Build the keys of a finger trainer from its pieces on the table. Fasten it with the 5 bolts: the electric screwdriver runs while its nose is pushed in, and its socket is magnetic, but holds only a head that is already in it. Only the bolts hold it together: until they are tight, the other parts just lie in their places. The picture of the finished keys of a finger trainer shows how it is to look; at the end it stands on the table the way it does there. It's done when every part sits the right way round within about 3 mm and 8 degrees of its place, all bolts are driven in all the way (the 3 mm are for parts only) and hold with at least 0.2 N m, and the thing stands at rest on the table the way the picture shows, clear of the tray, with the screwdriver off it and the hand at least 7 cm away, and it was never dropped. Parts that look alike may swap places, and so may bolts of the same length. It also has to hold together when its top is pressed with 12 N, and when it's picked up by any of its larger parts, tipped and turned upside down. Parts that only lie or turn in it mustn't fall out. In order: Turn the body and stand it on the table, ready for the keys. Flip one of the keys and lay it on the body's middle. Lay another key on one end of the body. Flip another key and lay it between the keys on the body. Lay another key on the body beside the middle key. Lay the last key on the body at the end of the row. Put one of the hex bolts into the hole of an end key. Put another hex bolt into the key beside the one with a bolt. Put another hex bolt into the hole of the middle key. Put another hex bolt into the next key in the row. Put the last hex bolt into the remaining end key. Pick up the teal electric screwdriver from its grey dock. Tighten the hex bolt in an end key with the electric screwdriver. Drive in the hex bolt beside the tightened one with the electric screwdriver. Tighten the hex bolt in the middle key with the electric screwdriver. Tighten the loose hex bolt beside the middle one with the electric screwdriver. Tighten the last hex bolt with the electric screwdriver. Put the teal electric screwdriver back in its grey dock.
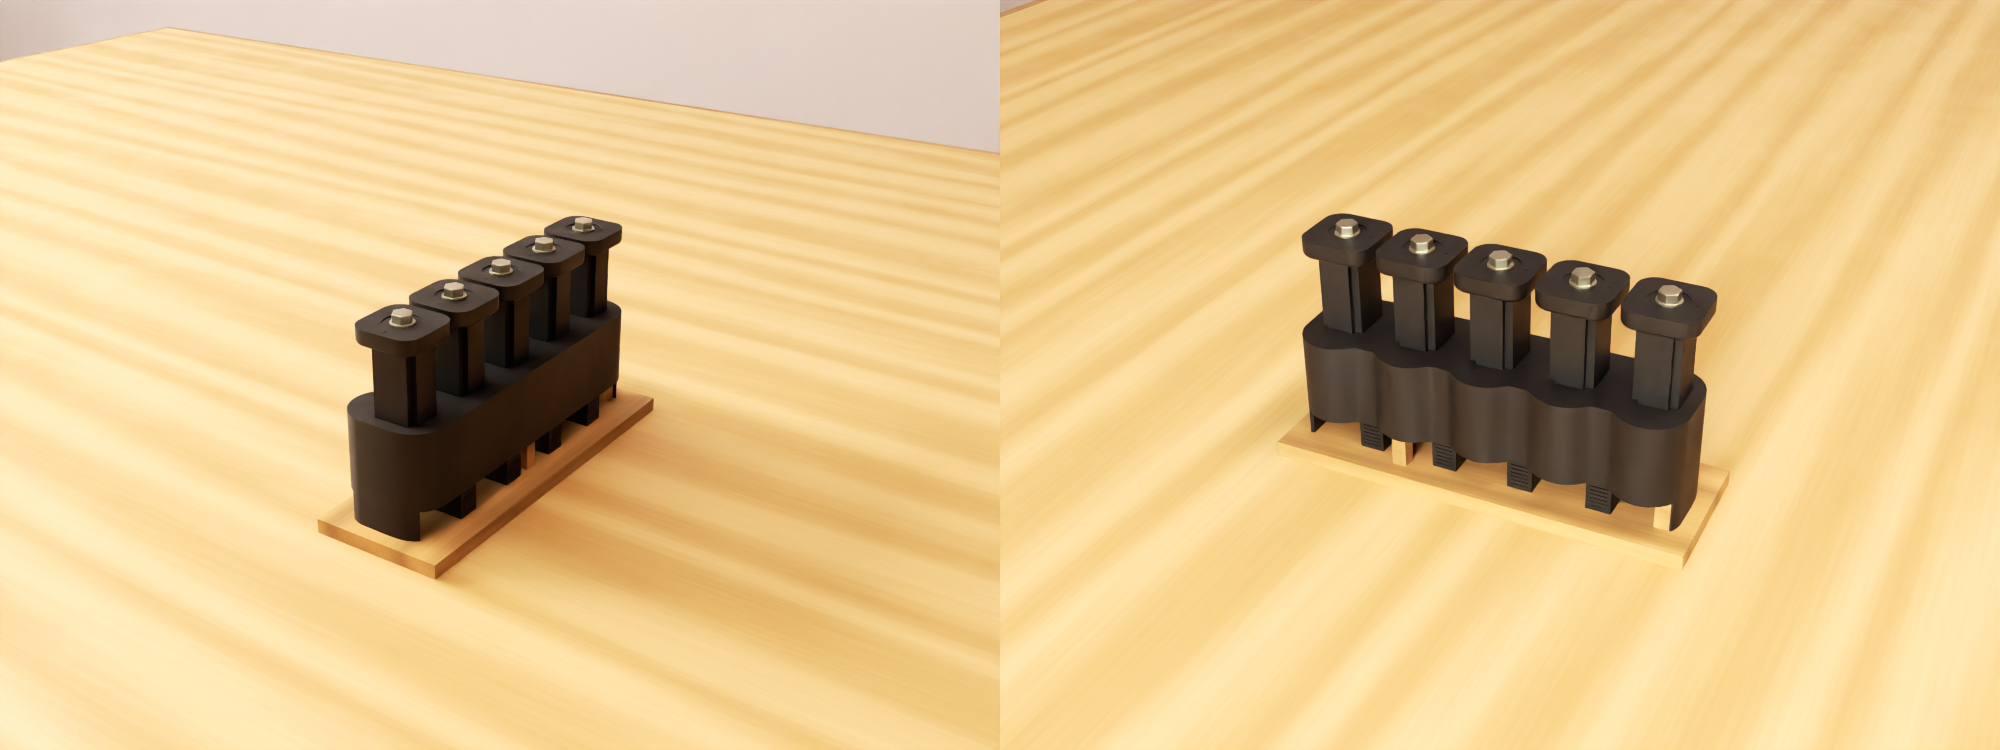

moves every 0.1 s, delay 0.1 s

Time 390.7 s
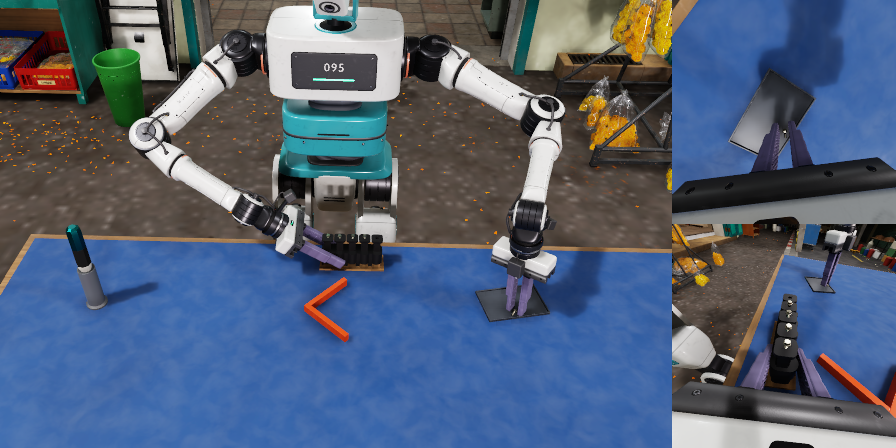C540 R504766538584555501501500400041e386703572 L605770501508600494578490438017e620685575

hold
hold
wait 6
L500500500501500500493
hold
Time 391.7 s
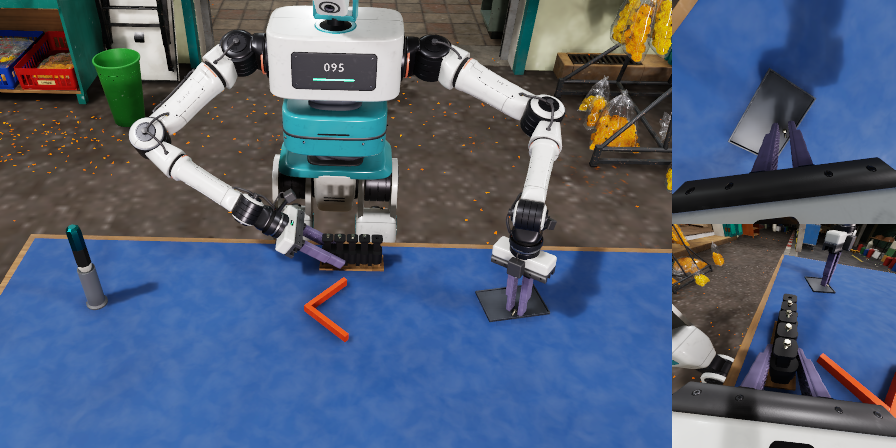C540 R504766538584555501501500400041e386703572 L605770501508600494578490438017e620685575

hold
hold
L500500500500500500490
hold
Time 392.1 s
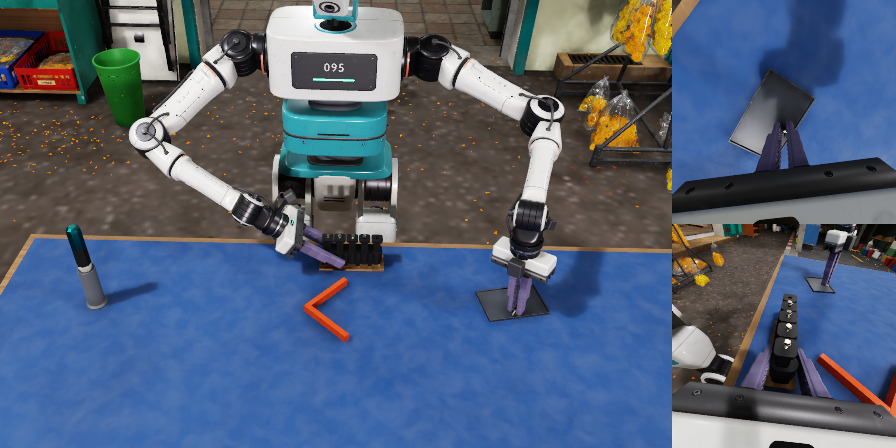C540 R504766538584555501501500400041e386703572 L605770501508600495578491438010e619685575

hold
L500497500
L500493500
L500489500
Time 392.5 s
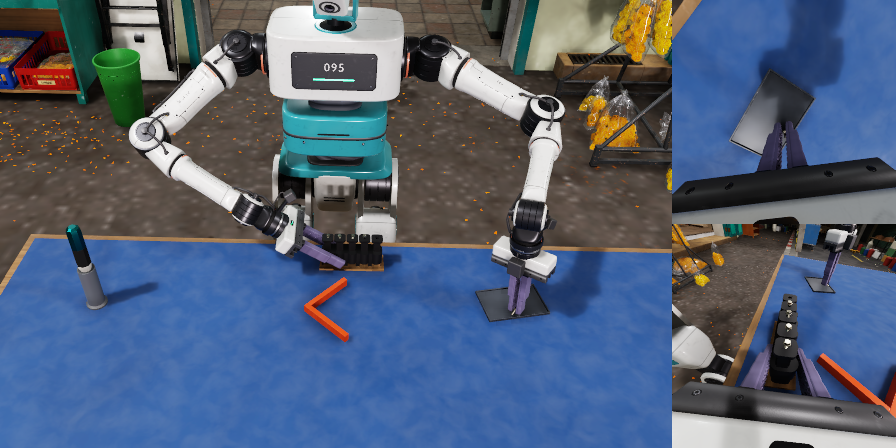C540 R504766538584555501501500400041e386703572 L605769501508600495578491438008e619685575

L500488500
L500491500
hold
hold
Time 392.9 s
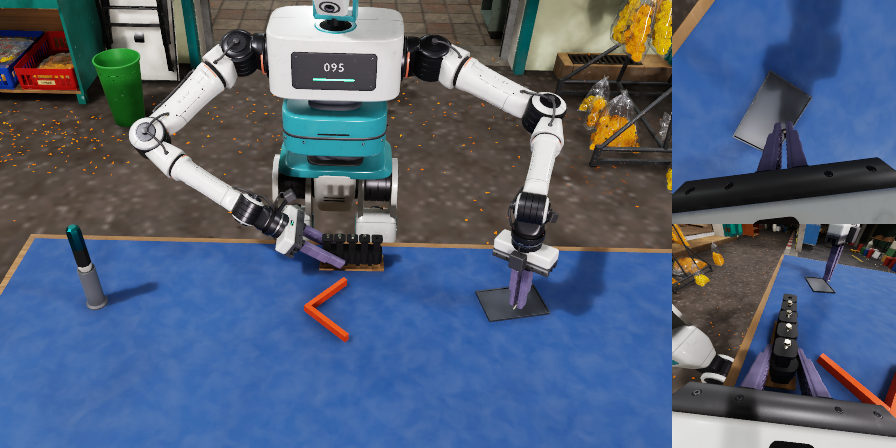C540 R504766538584555501501500400041e386703572 L605765501508600495578491438008e620683575

hold
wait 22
L496498502501506501500
L491497504502515504500
L484495508503526507500
